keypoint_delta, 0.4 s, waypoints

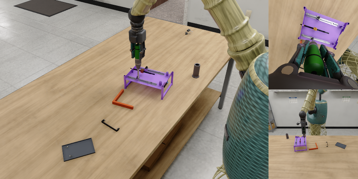R 1 689 1226, 1 100 1, 89 -1 -46, 35. Base. Camera 946, -2 61 79, 100 3 0

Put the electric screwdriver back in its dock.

R500504500531499483470499515 B500500500
